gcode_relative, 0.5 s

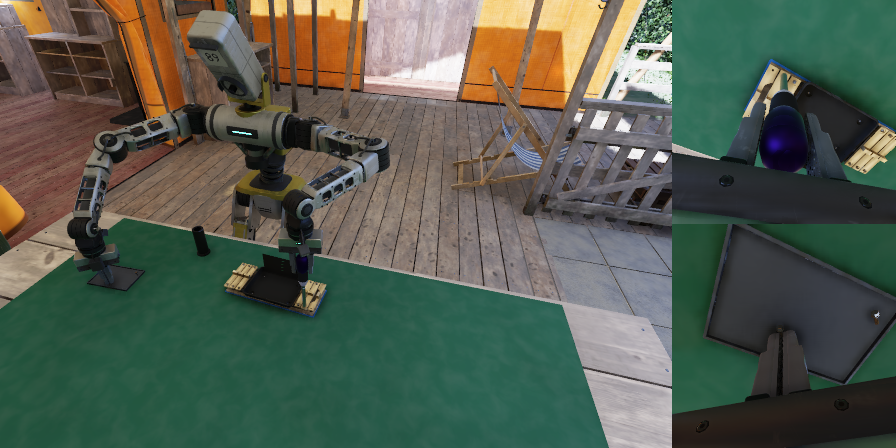R 543 -310 15, 0 0 -100, -66 75 0, 2. L 458 351 187, 0 1 -100, 26 -97 0, 35. Base. Camera 1111 638 852, -78 -23 -59, -30 95 2

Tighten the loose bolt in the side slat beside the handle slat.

T1 G91 G1 X0.0 Y0.0 Z0.0 A0.0 B0.0 C0.0 S0.0
T2 G91 G1 X0.0 Y0.0 Z0.0 A0.0 B0.0 C0.0 S0.0
